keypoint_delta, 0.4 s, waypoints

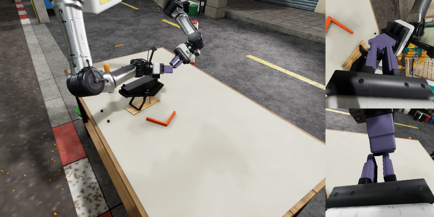R 36 489 980, 94 18 29, 34 -44 -83, 15. L 59 465 989, -68 50 -53, -65 -75 12, 15. Base. Camera 788, 0 61 80, 100 0 0

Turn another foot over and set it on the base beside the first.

R500500501496506509504495487 L500500500510511498490488502
